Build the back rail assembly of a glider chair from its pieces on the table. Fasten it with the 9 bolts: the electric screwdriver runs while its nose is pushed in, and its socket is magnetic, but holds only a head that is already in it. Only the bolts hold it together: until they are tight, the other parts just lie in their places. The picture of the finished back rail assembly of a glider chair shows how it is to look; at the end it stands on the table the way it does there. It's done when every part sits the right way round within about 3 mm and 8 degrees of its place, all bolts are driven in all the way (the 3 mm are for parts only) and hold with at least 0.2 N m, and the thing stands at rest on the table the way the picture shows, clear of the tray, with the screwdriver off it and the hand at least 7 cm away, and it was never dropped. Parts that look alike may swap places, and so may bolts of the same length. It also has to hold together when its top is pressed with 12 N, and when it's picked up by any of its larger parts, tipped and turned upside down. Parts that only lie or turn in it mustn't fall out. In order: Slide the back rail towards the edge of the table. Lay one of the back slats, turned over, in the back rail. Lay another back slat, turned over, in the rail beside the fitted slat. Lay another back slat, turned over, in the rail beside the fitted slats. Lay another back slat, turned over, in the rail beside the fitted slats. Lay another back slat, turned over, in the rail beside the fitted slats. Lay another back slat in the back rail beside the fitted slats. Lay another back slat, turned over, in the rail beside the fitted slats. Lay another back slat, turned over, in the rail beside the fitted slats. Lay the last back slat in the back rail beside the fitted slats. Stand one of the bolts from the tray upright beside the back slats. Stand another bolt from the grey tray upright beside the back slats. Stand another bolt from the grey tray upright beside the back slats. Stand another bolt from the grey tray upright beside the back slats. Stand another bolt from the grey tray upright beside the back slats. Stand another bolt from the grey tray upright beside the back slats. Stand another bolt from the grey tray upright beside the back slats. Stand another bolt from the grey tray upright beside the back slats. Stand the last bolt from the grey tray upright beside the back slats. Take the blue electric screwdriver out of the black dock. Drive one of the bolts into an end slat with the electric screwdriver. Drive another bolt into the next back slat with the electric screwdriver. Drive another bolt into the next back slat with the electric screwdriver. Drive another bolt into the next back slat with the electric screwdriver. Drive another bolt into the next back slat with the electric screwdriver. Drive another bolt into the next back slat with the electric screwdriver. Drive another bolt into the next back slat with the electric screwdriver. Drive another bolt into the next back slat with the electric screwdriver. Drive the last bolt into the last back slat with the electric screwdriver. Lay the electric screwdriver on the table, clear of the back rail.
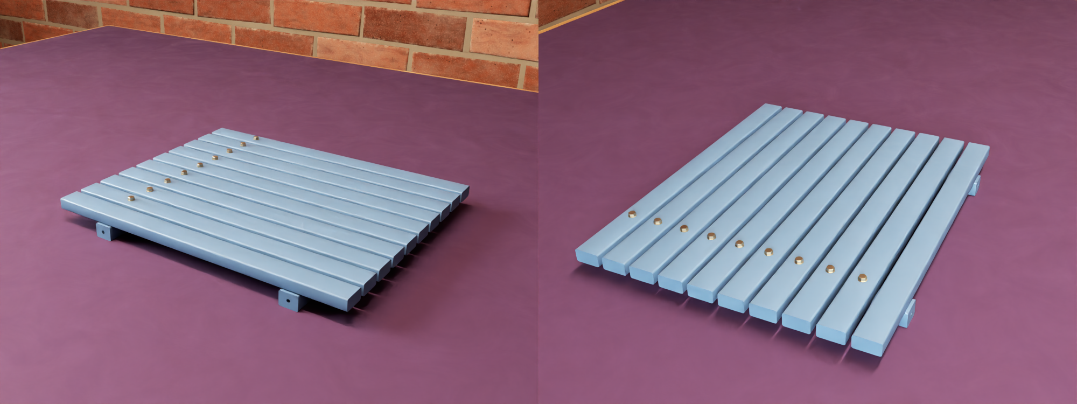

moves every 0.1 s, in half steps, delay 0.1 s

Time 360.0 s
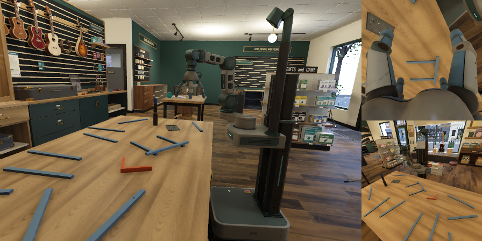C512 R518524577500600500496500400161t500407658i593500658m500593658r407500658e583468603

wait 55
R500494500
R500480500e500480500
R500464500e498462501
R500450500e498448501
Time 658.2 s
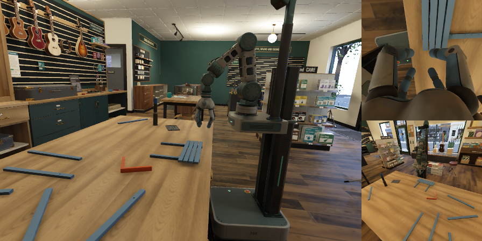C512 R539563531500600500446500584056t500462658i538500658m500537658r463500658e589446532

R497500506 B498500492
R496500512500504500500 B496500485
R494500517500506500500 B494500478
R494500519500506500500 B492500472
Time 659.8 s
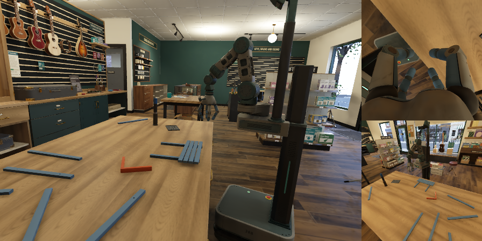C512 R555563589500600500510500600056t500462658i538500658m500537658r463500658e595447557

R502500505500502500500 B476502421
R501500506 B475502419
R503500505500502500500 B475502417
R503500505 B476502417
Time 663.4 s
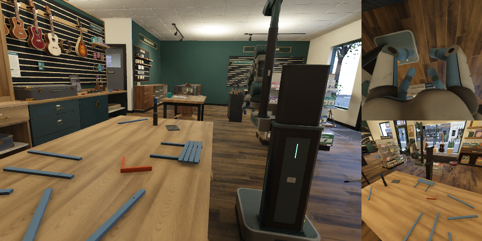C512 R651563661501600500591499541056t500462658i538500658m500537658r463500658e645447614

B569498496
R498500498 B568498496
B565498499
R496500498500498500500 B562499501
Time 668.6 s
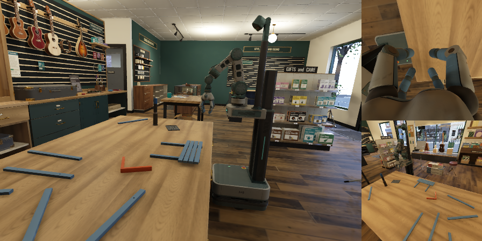C512 R559563655501600500455500589056t500462658i538500658m500537658r463500658e609446651

R496500512
R496500506
hold
hold
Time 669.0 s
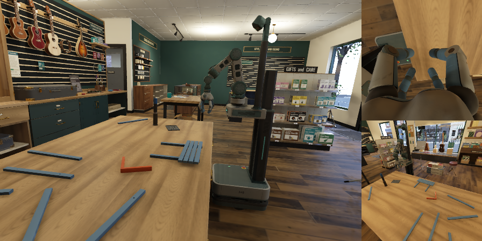C512 R558563657501600500457500590056t500462658i538500658m500537658r463500658e609446652

hold
hold
R500500502
R500500502500502500500
R500500500500500500500 B500500500
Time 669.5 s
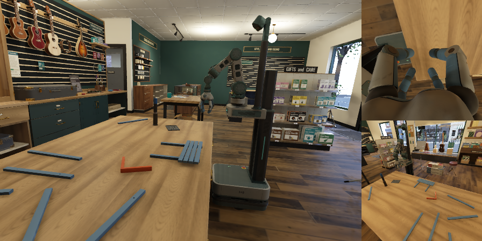C512 R558563657501600500457500590056t500462658i538500658m500537658r463500658e609446652

hold
hold
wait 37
R500500502 B505500497
R498500506500502500500 B512500492
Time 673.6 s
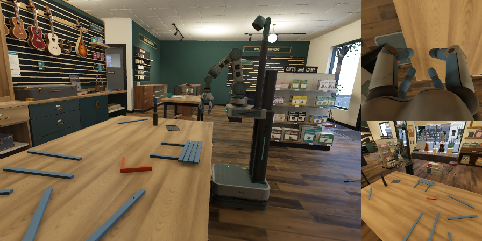C512 R558563657501600500457500590056t500462658i538500658m500537658r463500658e608446652

R494500510 B514500489
R496500510500502500500
R502498502
R506498492500498500500
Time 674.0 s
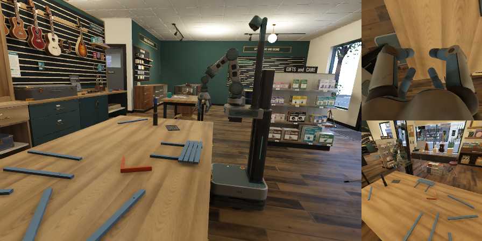C512 R553562661501600500460500592056t500462658i538500658m500537658r463500658e603446654

R502500488
R500502492500498500500
hold
hold
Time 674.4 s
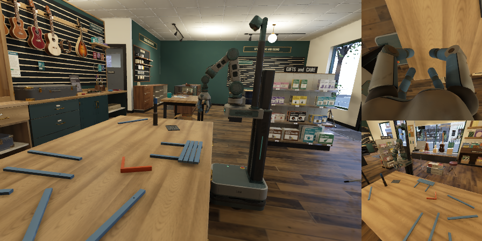C512 R554563659501600500458500591056t500462658i538500658m500537658r463500658e604446653

hold
R500500502
hold
R500500500
hold
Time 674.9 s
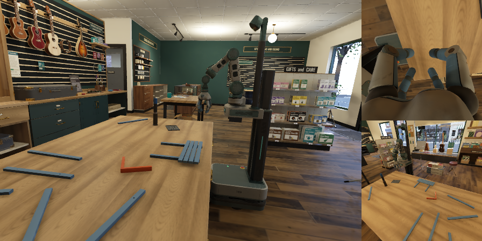C512 R554563659501600500458500591056t500462658i538500658m500537658r463500658e604446653

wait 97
R496500502
R488500504498502502500
R472502510498504506500
R450504518496510510500
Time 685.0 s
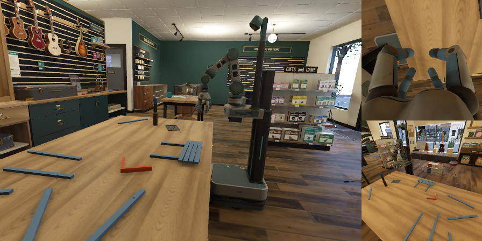C512 R552563660499600500459500591056t500462658i538500658m500537658r463500658e602447654

R430508522492512512500
R412510529490514514500
R400512533490516518500
R398510535490518518500
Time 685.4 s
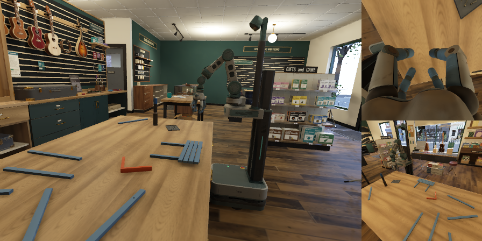C512 R533565666488599494469502595056t500462658i538500658m500537658r463500658e590449660

R400510537488518518500
R400508539488518518500e442526538
R398508537486518518500
R400508533486516518500
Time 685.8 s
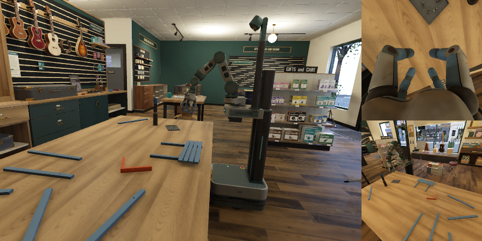C512 R514567672477597489480506598056t500462658i538500658m500537658r463500658e576454668

R400510533486516518500
R396510535486516518500
R394510533484516518500
R394510533484516518500
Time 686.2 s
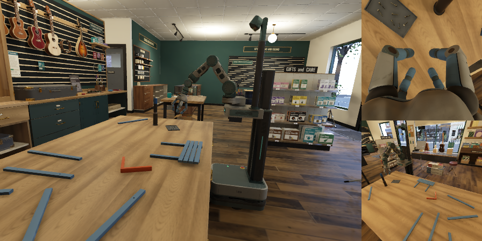C512 R491569679464592483491515598056t500462658i538500658m500537658r463500658e563462678

R396510535484516518500
R398510535484516516500e448554544
R398510535482514516500
R396510533482514516500
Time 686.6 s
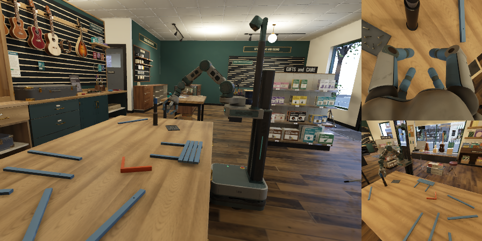C512 R469571687453585478500526597056t500462658i538500658m500537658r463500658e551473688

R392510533482514516500
R394512533480514516500
R396512535480514516500
R396510537480514516500
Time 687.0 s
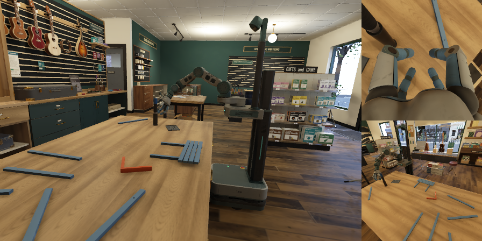C512 R446573694442576472507539592056t500462658i538500658m500537658r463500658e539488699

R400510535480512516500
R412510531482510514500
R428508524486510512500
R452506514490506508500
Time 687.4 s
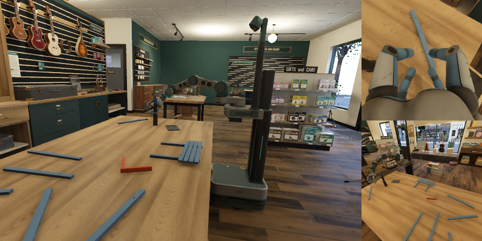C512 R426575701433567468510551585056t500462658i538500658m500537658r463500658e532506709

R474504508494504506500
R490502504
hold
hold
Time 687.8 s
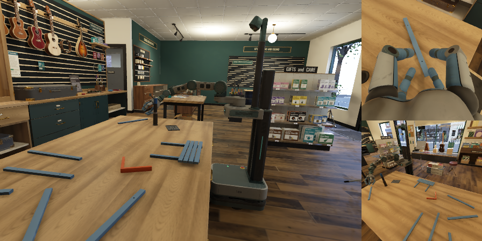C512 R421576702430564467511555583056t500462658i538500658m500537658r463500658e531511712

hold
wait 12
R500498500
hold
Re502510498
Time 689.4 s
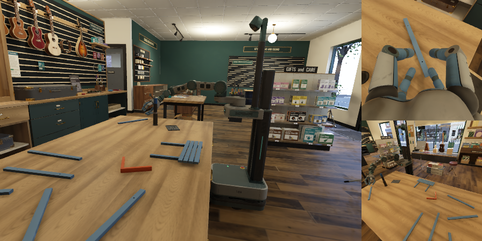C512 R421576702430563467511555583056t500462658i538500658m500537658r463500658e531511712

hold
hold
Re502510498
Re504518498
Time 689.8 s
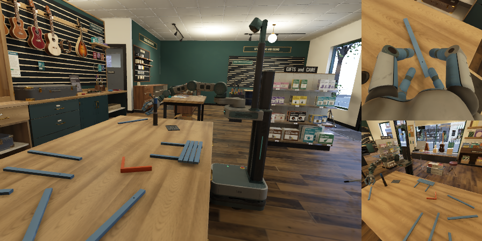C512 R421576702430563467511555583056t500462658i538500658m500537658r463500658e531512711

R500500500e504524496
Re506532494
Re506526498
Re506524500
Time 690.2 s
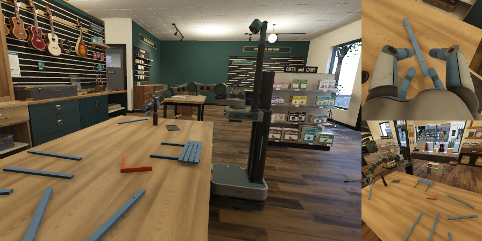C512 R421576702430563467510555583056t500462658i538500658m500537658r463500658e532515710

Re508534502
Re508544500
Re510550500
R500500500e512558500
Re512564500
R500502500e512568500
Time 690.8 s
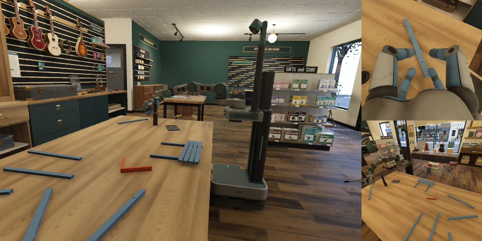C512 R421576702430563467511555583056t500462658i538500658m500537658r463500658e532515710

Re514572500
R502504496500500500500e510534506
Re504500508
hold
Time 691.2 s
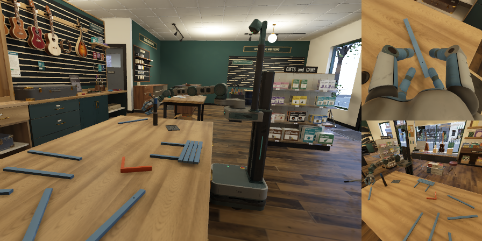C512 R421576702430563467510555583056t500462658i538500658m500537658r463500658e533524710

hold
hold
hold
hold
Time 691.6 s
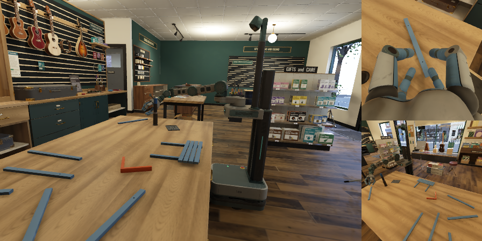C512 R421576702430563467510555583056t500462658i538500658m500537658r463500658e533525710

R500500500
hold
hold
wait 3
R498504502
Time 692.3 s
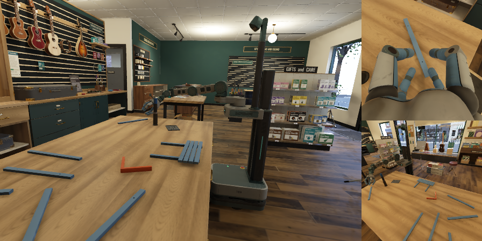C512 R421576702430563467510555583056t500462658i538500658m500537658r463500658e533525710

R496512506
R492522512
R490528514
R494530514
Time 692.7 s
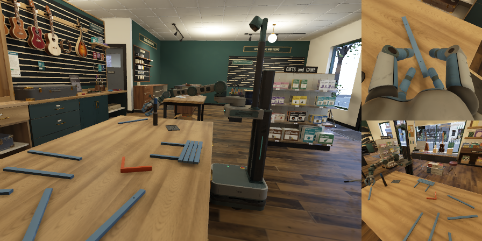C512 R419580704430563467510555583056t500462658i538500658m500537658r463500658e532525714

R500522510e504512530
hold
hold
hold
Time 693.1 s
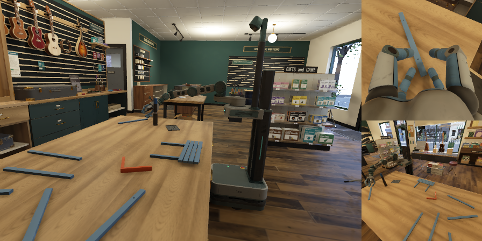C512 R419583705430563467510555583056t500462658i538500658m500537658r463500658e532527718

hold
hold
hold
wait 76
Re502512500
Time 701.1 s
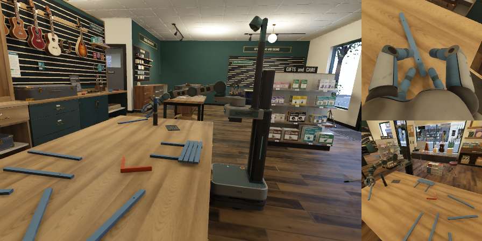C512 R419583705430563467510555583056t500462658i538500658m500537658r463500658e532527718

Re504522500
Re504526500
Re504528500
R500498500e504532500
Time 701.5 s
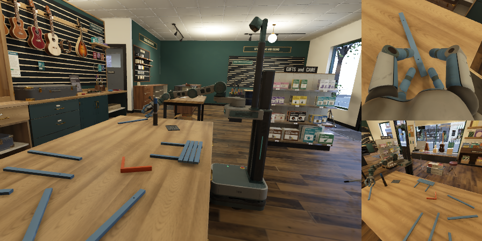C512 R419583705430563467511555583056t500462658i538500658m500537658r463500658e533532718

Re504532502
Re502530500
Re498524490
Re496520486
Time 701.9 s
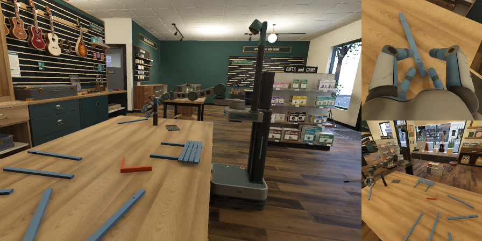C512 R419583706430563467511555583056t500462658i538500658m500537658r463500658e533538717

hold
Re496518492
Re496522492
Re496532492
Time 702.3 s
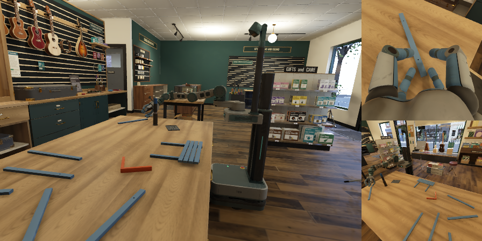C512 R419583705430563467510555583056t500462658i538500658m500537658r463500658e533539716

Re494542490
Re494550492
Re492556492
Re492562492
Re492568494
Re490572494
R500502500e490576494
Re490578494
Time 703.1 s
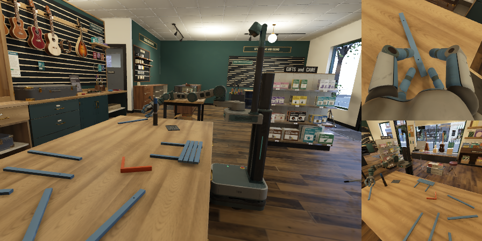C512 R419583705430563467510555583056t500462658i538500658m500537658r463500658e533540716

Re488578496
Re488578496
Re488578496
Re488578496
Re488578496
Re488578496
Re488578496
Re488578496
Re488578496
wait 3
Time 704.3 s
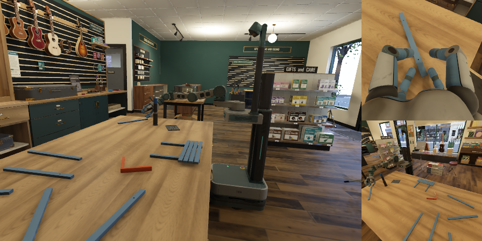C512 R419583705430563467510555583056t500462658i538500658m500537658r463500658e533539716

hold
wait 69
Re498492492
Re496476486
Re494460486
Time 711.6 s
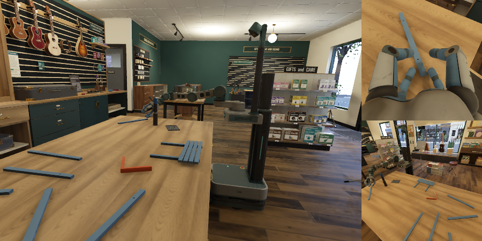C512 R419583705430563467510555583056t500462658i538500658m500537658r463500658e532537715

Re494450490
Re494448498
R500500500502500500500e494450504
Re494452510
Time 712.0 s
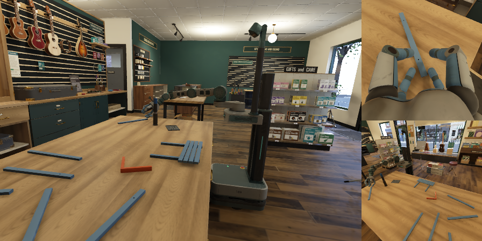C512 R419583705430563467510555583056t500462658i538500658m500537658r463500658e531527714

Re496462516
Re498474518
hold
hold
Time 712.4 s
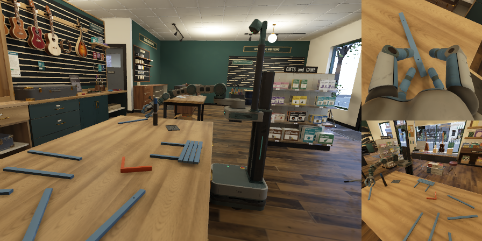C512 R419584706430563468510554583056t500462658i538500658m500537658r463500658e531521717

hold
hold
hold
hold
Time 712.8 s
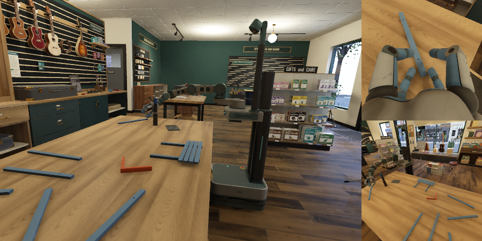C512 R419583705430563467510554583056t500462658i538500658m500537658r463500658e531521717

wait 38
R500494500
R502486498
R504472498498500502500
R504456500
R506440500
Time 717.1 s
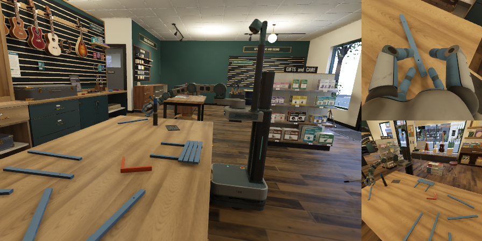C512 R420579705429562467510555583056t500462658i538500658m500537658r463500658e531514717

R510430500498500502500
R510424498
R510422500498498502500
R508424498498498502500
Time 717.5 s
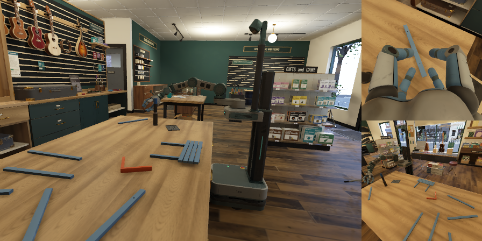C512 R421564705428561466509556582056t500462658i538500658m500537658r463500658e533500716

R506432500498500502500
R502448498
R502468500
R502482500
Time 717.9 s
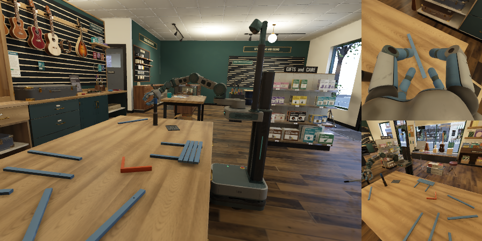C512 R422551705427559466508557582056t500462658i538500658m500537658r463500658e535493716

R500492500500500502500
R500498500
hold
hold
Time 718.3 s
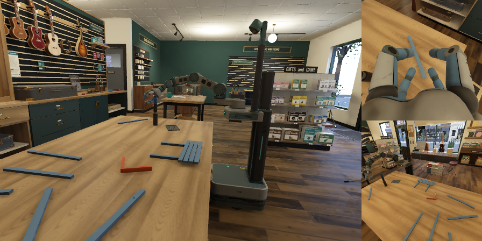C512 R423550705427559466507557582056t500462658i538500658m500537658r463500658e536492716

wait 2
R500502500
R500510500
R500524500e500528500
R500538500e500546500
